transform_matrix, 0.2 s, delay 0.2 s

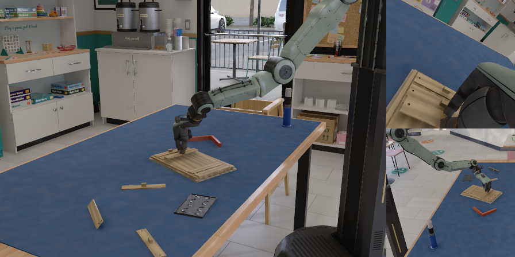R 731 -50 52, 2 -5 -100, 28 -96 6, 0, tips 19 45 149, 22 66 150, 8 54 76, -13 52 68. Base. Camera 1036 1624 637, -20 -94 -28, -98 21 -1
matrix: 0.959 0.284 0.023 0.731 0.285 -0.957 -0.052 -0.050 0.008 0.057 -0.998 0.052; gripper: 0.000; thumb: 0.019 0.045 0.149; index: 0.022 0.066 0.150; middle: 0.008 0.054 0.076; ring: -0.013 0.052 0.068
base: 0.000 0.000 0.000

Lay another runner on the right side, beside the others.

matrix: 0.956 0.292 0.029 0.734 0.293 -0.955 -0.045 -0.047 0.015 0.052 -0.999 0.045; thumb: 0.021 0.063 0.142; index: 0.025 0.050 0.143
